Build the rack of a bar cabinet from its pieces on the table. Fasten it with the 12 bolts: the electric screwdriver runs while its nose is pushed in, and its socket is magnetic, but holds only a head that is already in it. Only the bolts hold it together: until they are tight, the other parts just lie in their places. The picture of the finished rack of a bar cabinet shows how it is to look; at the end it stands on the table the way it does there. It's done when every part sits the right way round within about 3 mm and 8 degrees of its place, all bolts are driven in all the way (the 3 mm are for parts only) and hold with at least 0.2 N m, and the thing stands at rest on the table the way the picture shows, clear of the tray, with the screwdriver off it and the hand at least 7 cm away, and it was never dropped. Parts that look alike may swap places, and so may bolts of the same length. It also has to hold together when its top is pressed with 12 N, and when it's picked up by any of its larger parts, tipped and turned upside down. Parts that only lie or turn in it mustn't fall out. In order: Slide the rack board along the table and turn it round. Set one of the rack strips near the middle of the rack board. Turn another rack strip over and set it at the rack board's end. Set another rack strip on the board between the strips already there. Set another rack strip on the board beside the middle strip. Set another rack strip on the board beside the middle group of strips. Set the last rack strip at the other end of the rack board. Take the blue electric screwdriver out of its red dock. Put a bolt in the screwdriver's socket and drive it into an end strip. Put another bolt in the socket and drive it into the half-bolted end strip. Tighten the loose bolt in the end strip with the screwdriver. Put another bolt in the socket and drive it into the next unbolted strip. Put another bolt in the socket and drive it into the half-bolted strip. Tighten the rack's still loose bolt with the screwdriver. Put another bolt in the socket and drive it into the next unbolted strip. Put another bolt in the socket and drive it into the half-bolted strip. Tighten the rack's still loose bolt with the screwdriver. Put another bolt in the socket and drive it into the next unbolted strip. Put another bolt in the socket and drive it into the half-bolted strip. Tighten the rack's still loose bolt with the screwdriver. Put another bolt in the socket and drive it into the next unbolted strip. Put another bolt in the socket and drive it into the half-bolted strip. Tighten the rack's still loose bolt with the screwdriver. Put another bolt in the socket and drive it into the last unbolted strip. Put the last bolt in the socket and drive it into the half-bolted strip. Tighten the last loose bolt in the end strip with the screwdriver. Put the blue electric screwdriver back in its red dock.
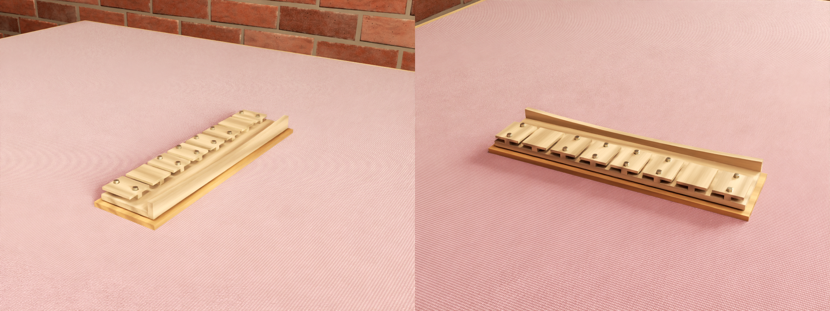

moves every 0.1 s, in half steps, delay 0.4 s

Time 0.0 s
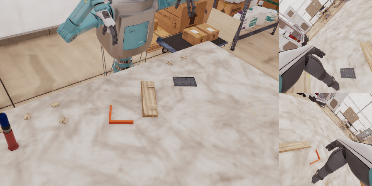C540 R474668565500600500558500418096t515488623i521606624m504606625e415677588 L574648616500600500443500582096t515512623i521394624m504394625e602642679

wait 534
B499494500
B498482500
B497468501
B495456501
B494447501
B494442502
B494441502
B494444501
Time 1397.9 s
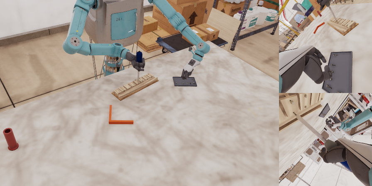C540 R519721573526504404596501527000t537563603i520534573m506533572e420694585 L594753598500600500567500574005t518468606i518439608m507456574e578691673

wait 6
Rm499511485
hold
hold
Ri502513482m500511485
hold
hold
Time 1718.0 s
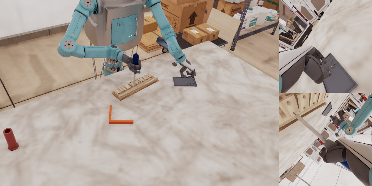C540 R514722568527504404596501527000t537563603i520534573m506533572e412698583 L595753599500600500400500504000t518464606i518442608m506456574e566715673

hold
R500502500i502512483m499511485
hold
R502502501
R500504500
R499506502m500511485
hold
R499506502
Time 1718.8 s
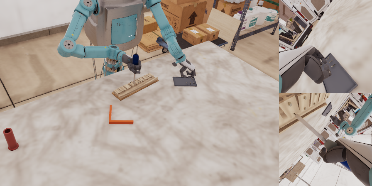C540 R514722568527504404596501527000t537563603i520534573m505533572e412698583 L595753599500600500400500504000t518464606i518442608m506456574e566715673

R500508500
R500510500
Rm501511485
R499508502
R499508502
hold
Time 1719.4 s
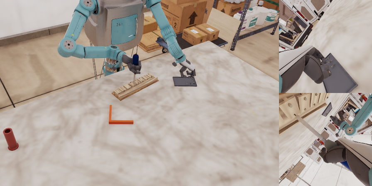C540 R514723568527505404596501527000t537563603i519534573m505533572e412698584 L595753599500600500400500504000t518464606i518442608m506456574e566715673

hold
hold
hold
hold
R499508502
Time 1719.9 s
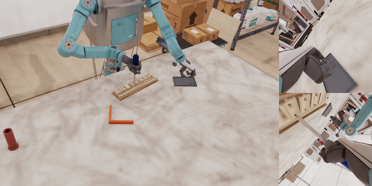C540 R514723568527505404596501527000t537563603i519534573m506533572e412698584 L595753599500600500400500504000t518464606i518442608m506456574e566715673

hold
hold
hold
R500506500
R500504500
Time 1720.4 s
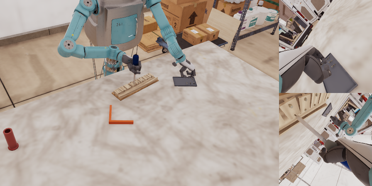C540 R514723568527505404596501527000t537563603i519534573m506533572e412698584 L595753599500600500400500504000t518464606i518442608m506456574e566715673

R499502502
R499502502
R499502502
hold
hold
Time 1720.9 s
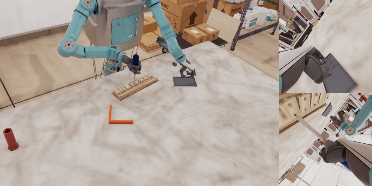C540 R514723568527505404596501527000t537563603i519534573m506533572e412698583 L595753599500600500400500504000t518464606i518442608m506456574e566715673

hold
hold
hold
hold
hold
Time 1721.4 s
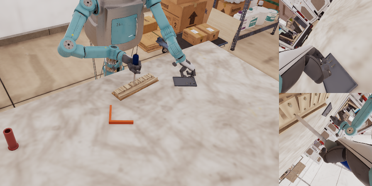C540 R514723568527505404596501527000t537563603i519534573m506533572e412698583 L595753599500600500400500504000t518464606i518442608m506456574e566715673

Rm500511486
hold
R499502502
R499498502
R500496500
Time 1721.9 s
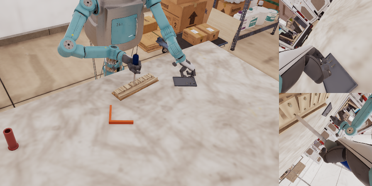C540 R514723568527505404596501527000t537563603i519534573m506533572e412698584 L595753599500600500400500504000t518464606i518442608m506456574e566715673

R500496500e505494496
hold
R502494501
hold
Rm500511485
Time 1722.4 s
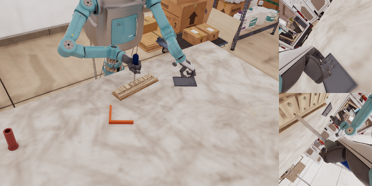C540 R513722568527504404596501527000t537563603i519534573m505533572e412698583 L595753599500600500400500504000t518464606i518442608m506456574e566715673

hold
hold
Ri503512482
hold
hold
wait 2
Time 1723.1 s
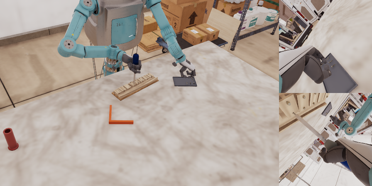C540 R514722568527504404596501527000t537563603i519534573m505533572e413697583 L595753599500600500400500504000t518464606i518442608m506456574e567715673

hold
hold
hold
hold
hold
hold
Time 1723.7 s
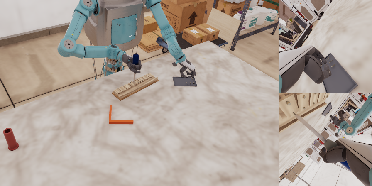C540 R514722568527504404596501527000t537563603i520534573m505533572e413697583 L595753599500600500400500504000t518464606i518442608m506456574e567715673

hold
hold
hold
hold
Ri502512483
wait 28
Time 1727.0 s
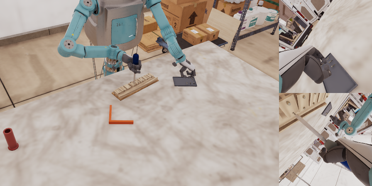C540 R514722568527504404596501527000t537563603i519534573m505533572e413697583 L595753599500600500400500504000t518464606i518442608m506456574e566715673

Rm500511484
hold
hold
hold
hold
hold
hold
hold
Rm500511485
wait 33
R500500500
hold
hold
hold
R499500502
hold
R500502500
hold
R500502500
R500502500
R500504500m500511486
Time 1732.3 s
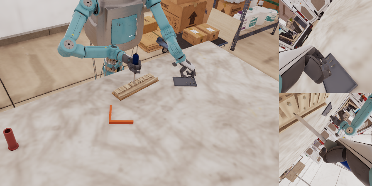C540 R514722568527504404596501527000t537563603i519534573m505533572e413698583 L595753599500600500400500504000t518464606i518442608m506456574e566715673

hold
R502506501
R502508501
hold
R499508502
R500508500
R500508500
R500508500
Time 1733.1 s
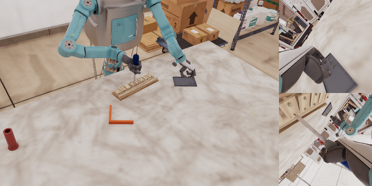C540 R514723568527505404596501527000t537563603i519534573m505533572e413698583 L595753599500600500400500504000t518464606i518442608m506456574e566715673

hold
R499508502
Rm501511485
hold
hold
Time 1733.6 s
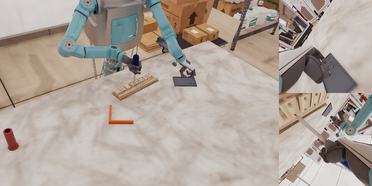C540 R514723568527505404596501527000t537563603i519534573m505533572e413698583 L595753599500600500400500504000t518464606i518442608m506456574e566715673

hold
hold
hold
hold
R499504502
